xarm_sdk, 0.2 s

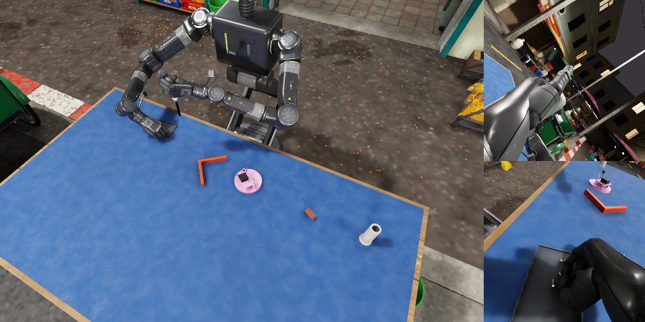R 469 -247 -1, -34 2 -94, 8 100 -1, 0, tips 18 38 106, 20 51 108, 7 44 73, -10 40 65, -21 40 58. L 458 -145 384, -24 -94 24, -97 22 -13, 0, tips 68 -95 78, 21 -47 88, 5 -44 83, -11 -37 76, -29 -44 73. Base. Camera 1131 563 1065, -52 -28 -81, -46 89 -1
right.set_servo_cartesian([469.3, -246.7, -1.1, -179.7, -19.8, 175.6])
right.set_gripper_position(0)
right.move_thumb(17.9, 38.1, 105.9)
right.move_index(19.7, 51.0, 107.6)
right.move_middle(6.6, 43.8, 72.8)
right.move_ring(-10.1, 40.4, 64.5)
right.move_little(-21.3, 39.5, 58.2)
left.set_servo_cartesian([457.7, -145.1, 383.9, -27.7, -74.2, 104.1])
left.set_gripper_position(0)
left.move_thumb(67.6, -95.1, 78.4)
left.move_index(21.5, -47.4, 87.8)
left.move_middle(4.9, -43.8, 83.3)
left.move_ring(-11.0, -37.2, 76.2)
left.move_little(-28.7, -43.7, 73.1)
base.move(0.0, 0.0, 0.0)

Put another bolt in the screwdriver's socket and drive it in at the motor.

right.set_servo_cartesian([469.3, -245.8, 6.4, -179.8, -19.8, 175.6])
right.move_thumb(18.9, 44.1, 102.9)
right.move_index(20.7, 45.0, 104.6)
right.move_middle(6.6, 43.8, 69.8)
right.move_ring(-10.0, 40.4, 61.5)
right.move_little(-21.2, 39.5, 56.3)
left.set_servo_cartesian([457.3, -145.3, 384.6, -28.4, -74.4, 104.7])
left.move_thumb(64.6, -95.9, 79.6)
left.move_index(21.5, -46.2, 82.5)
left.move_middle(4.9, -44.3, 78.1)
left.move_ring(-11.1, -38.5, 70.7)
left.move_little(-28.7, -43.8, 71.6)
